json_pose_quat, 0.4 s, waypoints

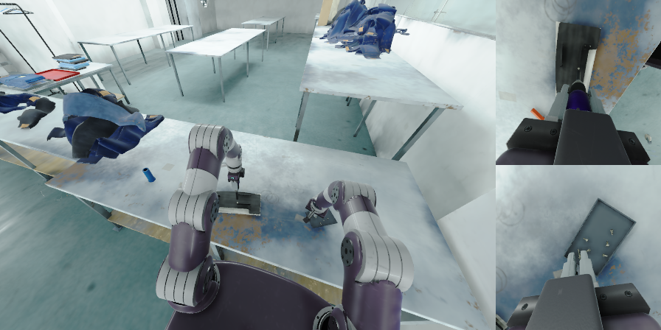R 561 -181 50, 31 -10 -95, -33 -94 -1, 11. L 504 245 204, 0 -1 -100, -99 -17 0, 37. Base. Camera 22 26 883, 67 22 -71, 31 -95 0
{"right": {"position": [0.561, -0.181, 0.050], "rotation": [0.022, 0.972, -0.168, 0.161], "gripper": 0.011}, "left": {"position": [0.504, 0.245, 0.204], "rotation": [0.003, 0.763, -0.646, 0.001], "gripper": 0.037}, "base": [0.000, 0.000, 0.000]}

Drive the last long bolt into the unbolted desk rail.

{"right": {"position": [0.562, -0.181, 0.031], "rotation": [0.032, 0.968, -0.166, 0.186]}, "left": {"position": [0.503, 0.245, 0.205], "gripper": 0.000}}
